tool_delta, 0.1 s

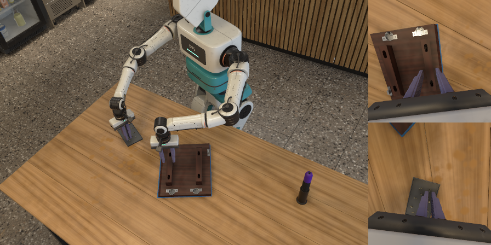R -461 1449 1249, 0 100 -1, -79 0 -61, 10. L -220 1393 1034, -1 100 1, -100 -1 3, 41. Base. Camera 1479, -8 74 67, 99 10 0

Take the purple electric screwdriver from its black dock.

R500500500 L501501477500500500500 B500500500
